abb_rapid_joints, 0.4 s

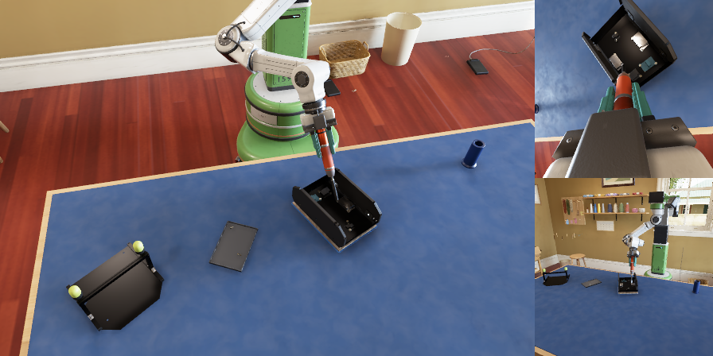R joints 83 55 -107 128 34 -69 54, 814 -83 908, 56 16 -82, -3 -98 -21, 30. Torso joints 460. Base. Camera 1664 -425 1819, -65 13 -75, 19 98 0
MoveAbsJ [83.2,55.2,-106.9,127.7,34.1,-69.0,54.3], vmax, fine, tool0;
g_MoveTo 30.1;
Set_torso [460.5];
Set_base [0.0,0.0,0.0];

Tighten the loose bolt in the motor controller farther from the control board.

MoveAbsJ [84.4,58.0,-104.5,124.6,45.6,-63.2,46.4], vmax, fine, tool0;
g_MoveTo 0.0;
Set_base [-0.2,0.2,0.0];
